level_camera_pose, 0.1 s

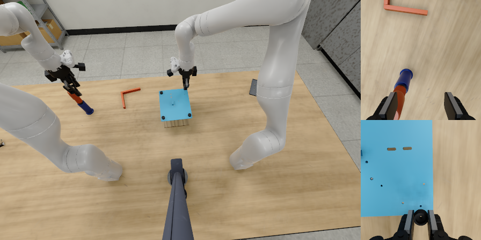R 28 645 570, 0 100 0, -8 0 100, 17. L -499 554 471, 1 100 0, 42 0 -91, 58. Camera 807, 0 88 47, 100 0 0
R507661392500600500492500600017 L375639368501600500542500409058

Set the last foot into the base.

R507661393500600500492500600010 L363639371500600500546500411058
